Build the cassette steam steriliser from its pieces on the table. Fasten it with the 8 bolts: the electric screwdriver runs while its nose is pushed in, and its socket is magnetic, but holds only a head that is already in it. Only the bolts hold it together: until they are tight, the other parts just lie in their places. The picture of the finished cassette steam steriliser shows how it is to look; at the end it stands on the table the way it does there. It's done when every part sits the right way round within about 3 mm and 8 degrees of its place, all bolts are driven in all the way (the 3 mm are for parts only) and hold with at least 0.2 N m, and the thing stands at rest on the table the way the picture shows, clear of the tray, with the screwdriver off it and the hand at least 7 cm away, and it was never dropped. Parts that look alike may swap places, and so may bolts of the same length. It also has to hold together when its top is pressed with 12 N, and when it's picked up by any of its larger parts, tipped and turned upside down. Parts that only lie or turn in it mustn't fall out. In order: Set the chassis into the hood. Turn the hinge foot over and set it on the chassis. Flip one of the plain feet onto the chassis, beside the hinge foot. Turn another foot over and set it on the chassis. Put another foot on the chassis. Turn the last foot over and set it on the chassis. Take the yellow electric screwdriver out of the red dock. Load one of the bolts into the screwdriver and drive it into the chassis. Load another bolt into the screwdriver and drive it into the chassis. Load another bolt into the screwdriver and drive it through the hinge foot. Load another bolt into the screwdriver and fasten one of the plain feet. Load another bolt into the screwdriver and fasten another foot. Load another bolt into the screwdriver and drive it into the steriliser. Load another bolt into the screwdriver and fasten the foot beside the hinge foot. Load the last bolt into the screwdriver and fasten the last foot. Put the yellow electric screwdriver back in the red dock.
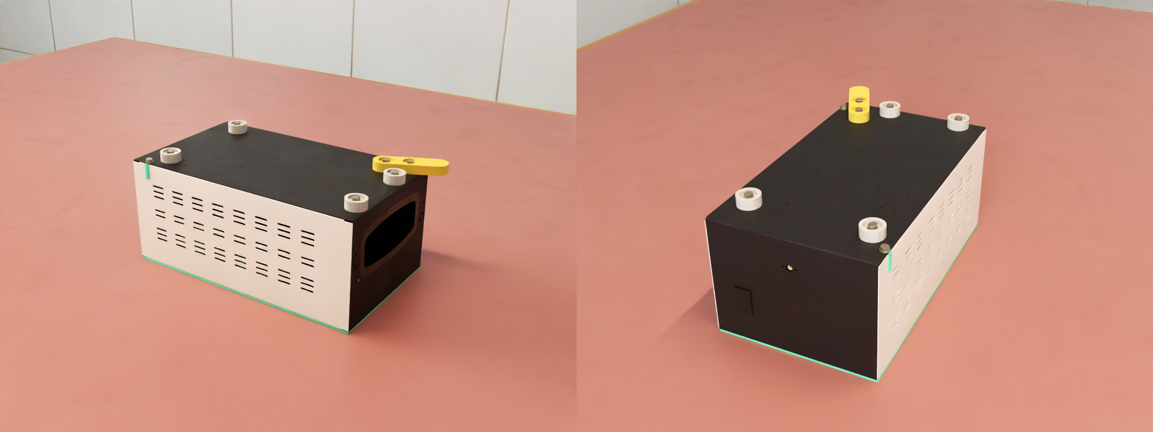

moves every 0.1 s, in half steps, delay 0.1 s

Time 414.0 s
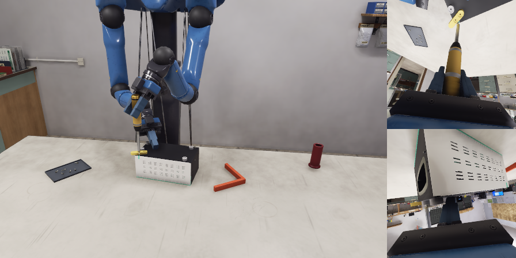C523 R467624497537544418591501541000e405602613 L448586482453577458567501426034e495591566

hold
hold
hold
hold
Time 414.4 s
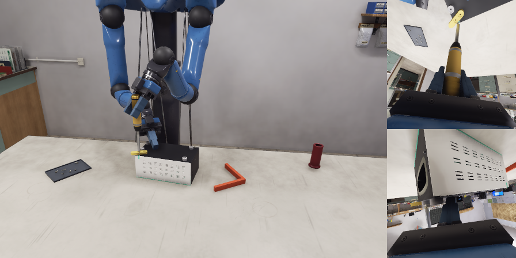C523 R467624497537544418591501541000e405602613 L448586482453577458567501426034e495591566

hold
hold
hold
hold
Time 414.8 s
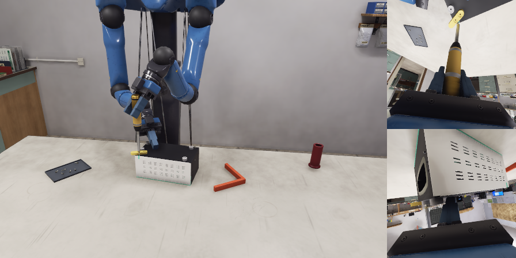C523 R467624497537544418591501541000e405602613 L448586482453577458567501426034e495591566

hold
hold
hold
hold
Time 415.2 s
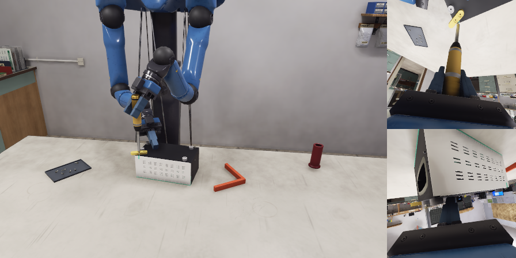C523 R467624497537544418591501541000e405602613 L448586482453577458567501426034e495591566

hold
hold
hold
hold
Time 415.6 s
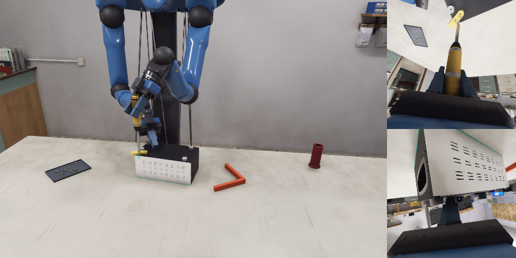C523 R467624497537544418591501541000e405602613 L448586482453577458567501426034e495591566

hold
hold
hold
hold
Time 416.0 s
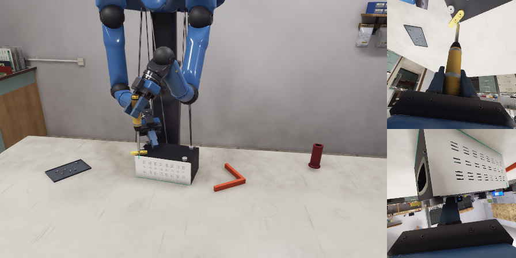C523 R467624497537544418591501541000e405602613 L448586482453577458567501426034e495591566

hold
hold
hold
hold
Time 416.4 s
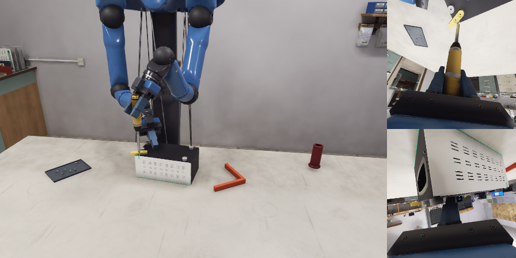C523 R467624497537544418591501541000e405602613 L448586482453577458567501426034e495591566

hold
hold
hold
hold
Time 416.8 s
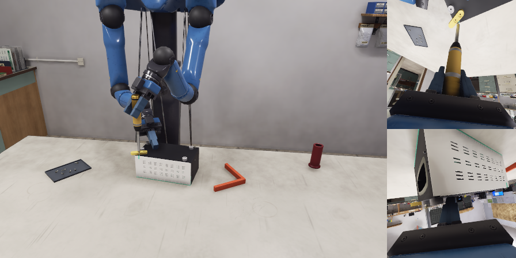C523 R467624497537544418591501541000e405602613 L448586482453577458567501426034e495591566

hold
hold
hold
hold
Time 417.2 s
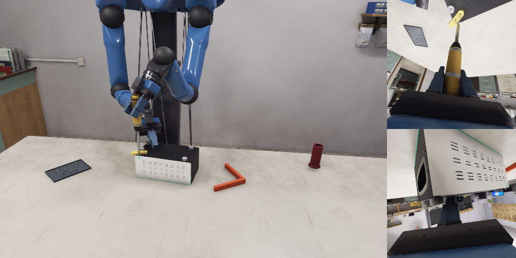C523 R467624497537544418591501541000e405602613 L448586482453577458567501426034e495591566

hold
L500500498
L502502498
L502504498
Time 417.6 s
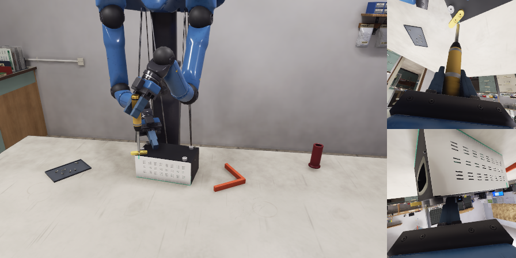C523 R467624497537544418591501541000e405602613 L448586482453577458567501426034e495591566

hold
L500504498
L500504498
L500506498
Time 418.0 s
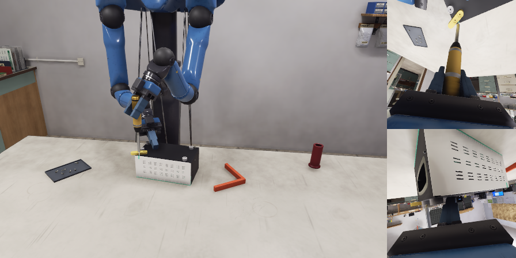C523 R467624497537544418591501541000e405602613 L448587481452577458567501426034e495591566

L500506500
L500504500
hold
hold
